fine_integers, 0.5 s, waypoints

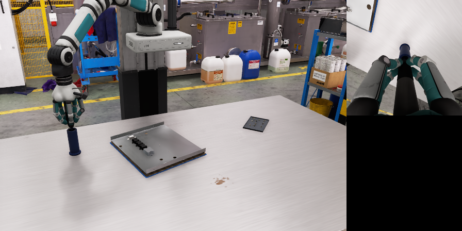R 542 -492 150, 0 1 -100, -27 -96 -1, 22, tips 0 -19 147, 20 -6 147, 11 17 147, -11 15 146, -17 -5 146. Base. Camera 1704 -528 650, -85 35 -40, 38 93 0
54204,-49164,15037,-31054,4300,-49,2218,0,-1904,14658,1991,-625,14663,1076,1680,14691,-1110,1451,14643,-1693,-547,14593,0,0,0

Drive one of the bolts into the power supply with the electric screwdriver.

54261,-49038,23431,-31049,4300,-36,2529,0,1392,12253,-2279,761,10875,-1397,-1942,10888,1410,-2015,10854,2203,677,10989,-4,-13,1
